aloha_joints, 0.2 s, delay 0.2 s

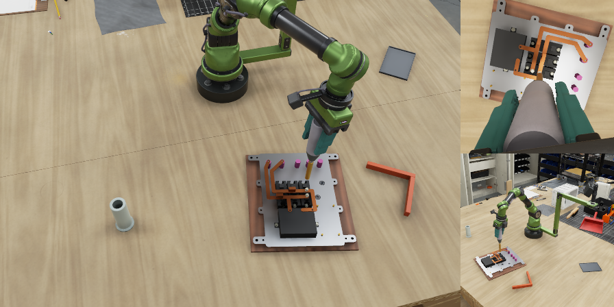R joints 7 35 40 64 -66 109 -107, 483 102 253, 4 -16 -99, -98 -19 0, 40. Camera 1047 -240 1033, -59 15 -79, 24 97 0
[0.116, 0.618, 0.702, 1.122, -1.157, 1.907, -1.873, 0.42]

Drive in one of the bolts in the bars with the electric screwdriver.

[0.079, 0.641, 0.694, 1.113, -1.169, 1.905, -1.843, 0.32]
